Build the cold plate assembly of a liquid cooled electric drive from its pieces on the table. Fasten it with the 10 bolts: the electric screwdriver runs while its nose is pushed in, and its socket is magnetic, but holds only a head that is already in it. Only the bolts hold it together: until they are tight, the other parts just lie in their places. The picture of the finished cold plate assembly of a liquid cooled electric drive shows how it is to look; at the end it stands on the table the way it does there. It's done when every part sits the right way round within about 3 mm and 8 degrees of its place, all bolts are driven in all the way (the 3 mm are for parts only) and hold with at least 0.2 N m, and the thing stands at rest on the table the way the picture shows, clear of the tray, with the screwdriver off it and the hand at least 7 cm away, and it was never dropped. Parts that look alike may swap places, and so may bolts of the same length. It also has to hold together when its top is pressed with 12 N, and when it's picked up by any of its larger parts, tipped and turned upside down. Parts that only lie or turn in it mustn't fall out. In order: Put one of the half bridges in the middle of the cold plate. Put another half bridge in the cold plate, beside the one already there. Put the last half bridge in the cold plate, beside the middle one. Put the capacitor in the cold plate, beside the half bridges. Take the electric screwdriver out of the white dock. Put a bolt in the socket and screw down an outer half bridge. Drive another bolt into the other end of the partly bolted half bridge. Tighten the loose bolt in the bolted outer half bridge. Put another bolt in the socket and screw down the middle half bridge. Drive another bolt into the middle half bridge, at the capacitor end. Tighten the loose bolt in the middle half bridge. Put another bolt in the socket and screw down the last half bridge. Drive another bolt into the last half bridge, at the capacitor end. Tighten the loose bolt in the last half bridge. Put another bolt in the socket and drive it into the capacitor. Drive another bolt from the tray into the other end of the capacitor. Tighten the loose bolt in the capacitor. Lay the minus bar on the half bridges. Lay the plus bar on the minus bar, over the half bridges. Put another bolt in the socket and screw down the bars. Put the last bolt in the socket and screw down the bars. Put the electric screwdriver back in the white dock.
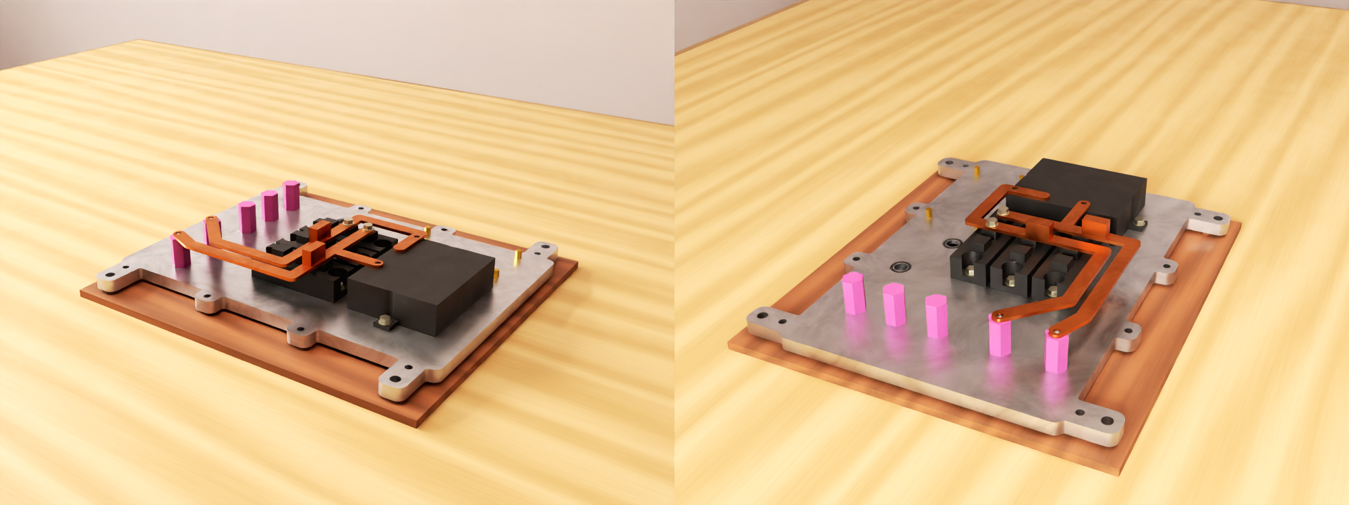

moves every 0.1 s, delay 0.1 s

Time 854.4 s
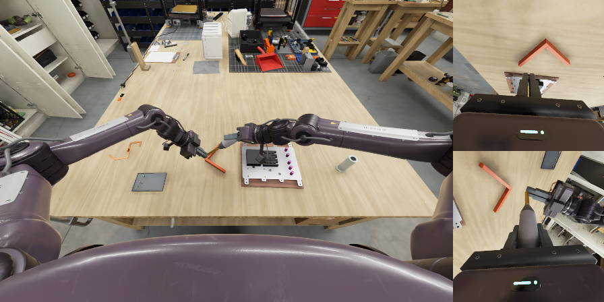C555 R503622350425556535434433466036e613556284 L477649346555584500500500600003e395572289 E500555

L503496499
hold
L502497499
L501498499
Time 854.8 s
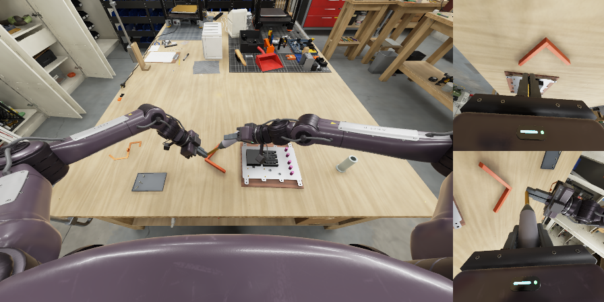C555 R503622350425556535434433466036e613556284 L477649346555584500500500600002e395572289 E500555

L500499499
L499500499
L499500498
hold
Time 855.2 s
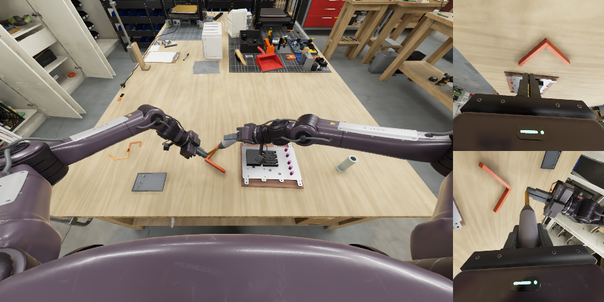C555 R502622350425556535434433466036e613556284 L477650346556583500500500600002e395572288 E500555

hold
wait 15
L500500499500500500514
L500500499500500500513
hold
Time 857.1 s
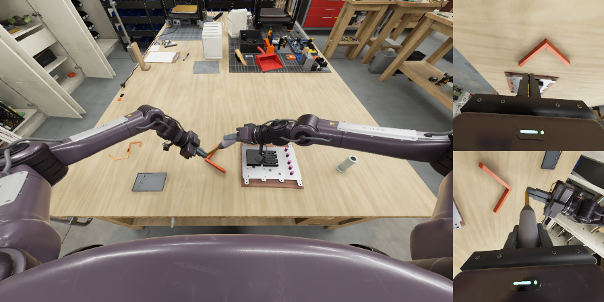C555 R502622350425556535434433466036e613556284 L477650346556583500500500600002e395572288 E500555

hold
hold
hold
hold
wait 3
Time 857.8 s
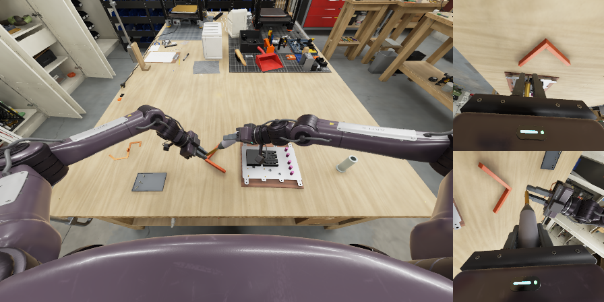C555 R502622350425556535434433466036e613556284 L477650346556583500500500600015e395572288 E500555

hold
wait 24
R501498499 L500498499
R502497498500500500500 L498496499500500500494
R505496498500500499500 L493491498
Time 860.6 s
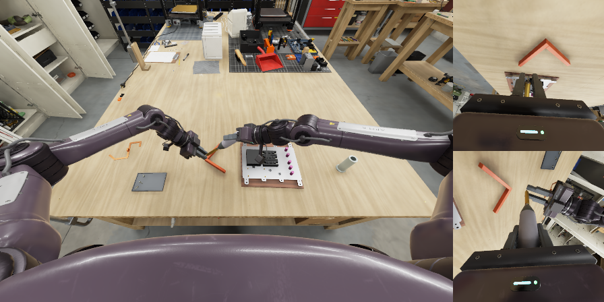C555 R503622350425556535434433466036e613556284 L476649346556583500500500600015e395572288 E500555

R509495498501500496500 L486488497501501501500
R518494498501500488500 L477490494502503503500
R528495497502500481500 L468495492503504506500
R536496496502500474500 L461503488503506508500
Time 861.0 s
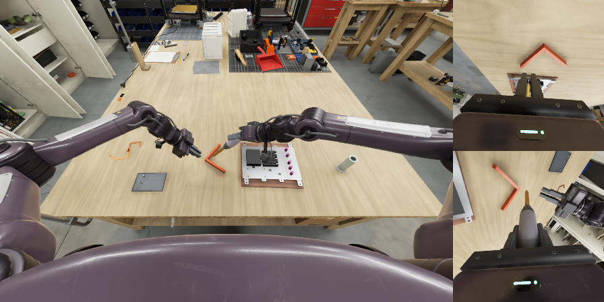C555 R511620349436568536423447465036e615551282 L466646344551586500504498600008e390568284 E500555

R542498495501499469500 L456509486503507509500
R545498496500498467500 L453511485504508510500
R544500496499498469500 L451512485504509512500
R533506496499499477500e484483513 L453513485503509511500e490491489
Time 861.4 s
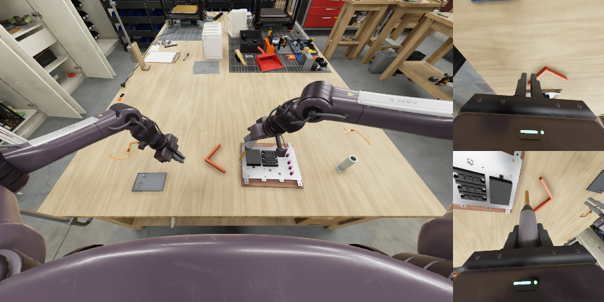C555 R530620348474590535408488462036e611540286 L446651339537593500517493598008e383565277 E500555

R521512496499499486500 L456513485503508511500
R510513497500500493500 L456512484503508511500
R503510498500500498500 L455513483502508511500
R501505499 L452514483502509511500
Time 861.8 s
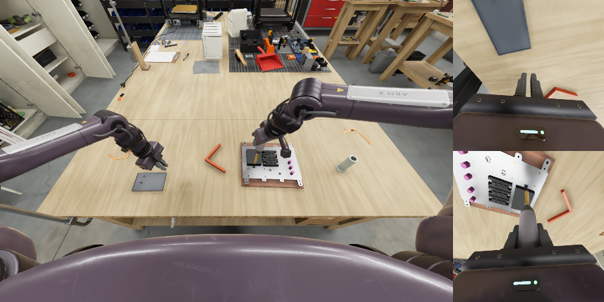C555 R535626347486593534408500462036e607539289 L425657332522598500530493595008e379562271 E500555

R501501499 L451515482501509511500
L454515484501508511500
L458515486501508510500
L467513490501507508500
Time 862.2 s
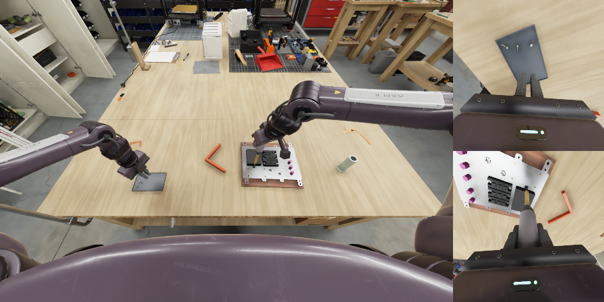C555 R535626347485593534408500462036e608539289 L405664326506600500544498590008e376561264 E500555

L476513492500504506500
L488513495500502504500
L496511498e503501506
L499506499
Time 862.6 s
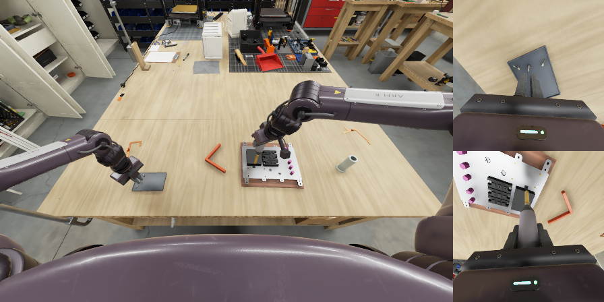C555 R535627347485593534408500462036e608539289 L398670324500600499548500588008e376562264 E500555

L501502499
L501500498
hold
hold
hold
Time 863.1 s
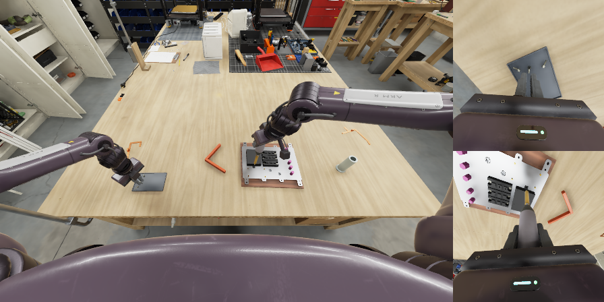C555 R535627347485593534408500462036e607539289 L397671324500600500547500588008e376562264 E500555

hold
hold
hold
hold
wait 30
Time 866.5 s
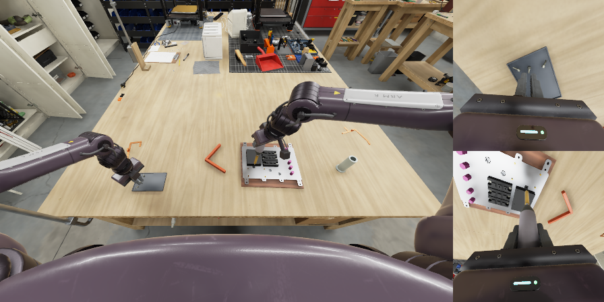C555 R535627347485593534408500462036e607539289 L397671324500600500547500588008e376562264 E500555

hold
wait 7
R500499499
R501500499 L500501499
R501502499 L500504499
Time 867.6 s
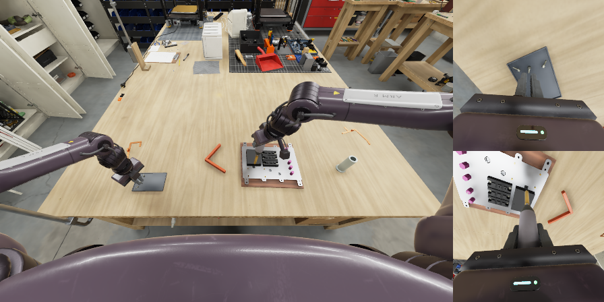C555 R535627347485593534408500462036e607540290 L397671324500600500547500588008e376562264 E500555

R502506499 L500507499500499500500
R502509499 L500508500
R501509499 L501507500
R501507499 L501506500
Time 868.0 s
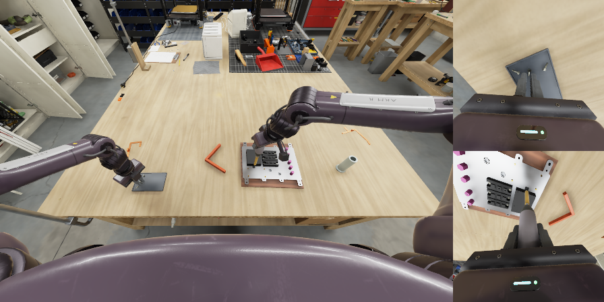C555 R535631347485593534408500462036e607542290 L397675324500600499547500588008e377564266 E500555

R501504498 L501505499
R500502498 L501503498
L500501498
R501500499 L500501499500499500492
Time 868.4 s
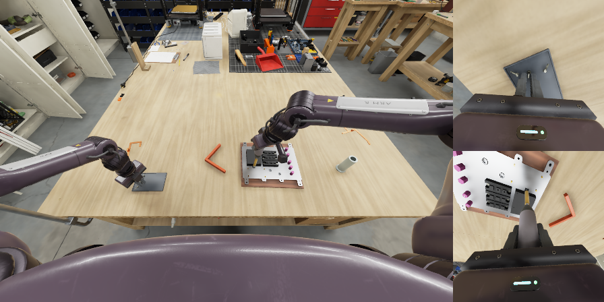C555 R535633347485593534408500462036e607543290 L397677324500600500547500588008e377565266 E500555

R501500499
R501501499
R501500500
R500499500
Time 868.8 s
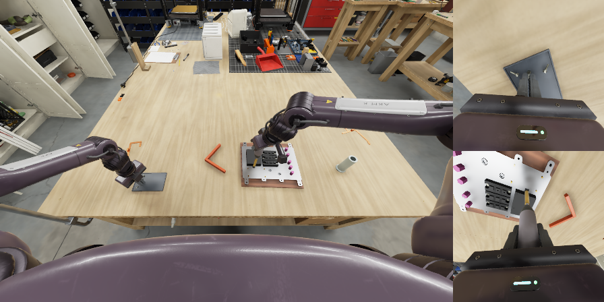C555 R535634347485593534408499462036e607543291 L397677324500600500546500589003e377565266 E500555

hold
R499498499
R499498498
R500498497
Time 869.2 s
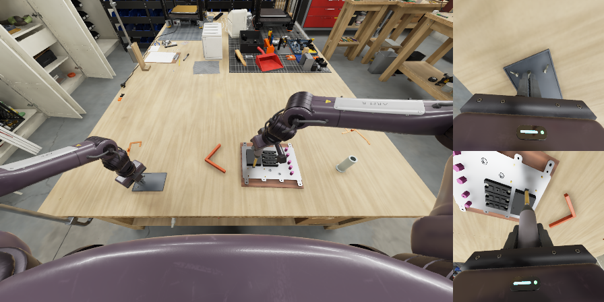C555 R535634348486593534408500462036e606543291 L397677324500600500546500589003e377565266 E500555

R501498497
R502498498
R503499499
R503499500
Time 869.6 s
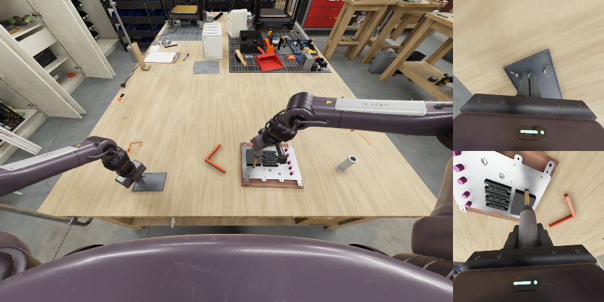C555 R535634347485593534408499462036e607543291 L397677324500600500546500589003e377565266 E500555

R502499501
R501499501
R499498500
R498498499501500499500
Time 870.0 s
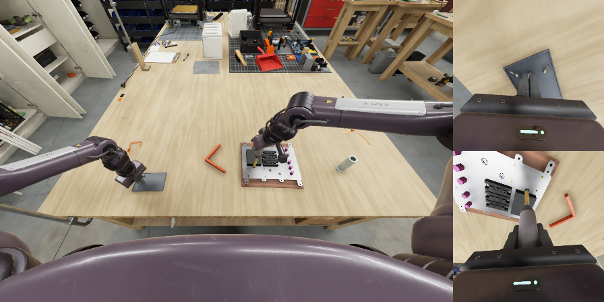C555 R535634348485593534408499462036e607543291 L397677324500600500546500589003e377565266 E500555

R498499498
R500500497
R501501498
R502502499
